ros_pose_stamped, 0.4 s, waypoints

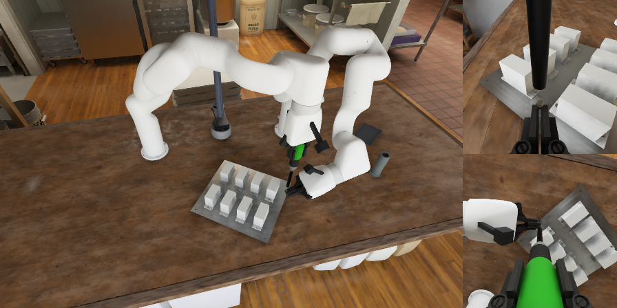R 479 151 1064, 8 1 -100, 19 -98 1, 34. L 479 175 844, 0 -92 -38, -100 0 0, 2. Camera 989 -172 1624, -68 16 -71, 22 98 0
right_pose: {position: {x: 0.4793, y: 0.1515, z: 1.0640}, orientation: {x: 0.994, y: 0.097, z: 0.040, w: 0.001}}
right_gripper: {position: 0.0337}
left_pose: {position: {x: 0.4790, y: 0.1748, z: 0.8435}, orientation: {x: 0.589, y: -0.587, z: 0.393, w: 0.393}}
left_gripper: {position: 0.0018}

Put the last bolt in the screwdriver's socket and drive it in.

right_pose: {position: {x: 0.4796, y: 0.1504, z: 1.0662}, orientation: {x: 0.999, y: 0.015, z: 0.039, w: 0.004}}
right_gripper: {position: 0.0000}
left_pose: {position: {x: 0.4798, y: 0.1749, z: 0.8465}, orientation: {x: 0.611, y: -0.612, z: 0.354, w: 0.357}}
left_gripper: {position: 0.0000}
